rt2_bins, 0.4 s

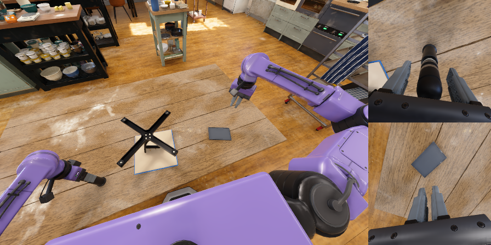R 461 -380 281, 0 0 -100, 77 64 0, 13. L 344 391 139, 1 0 -100, 42 91 0, 70. Base. Camera 119 -19 745, 54 -15 -83, -27 -96 0

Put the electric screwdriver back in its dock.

0 128 128 128 128 128 128 220 128 128 181 128 128 128 65 128 128 128
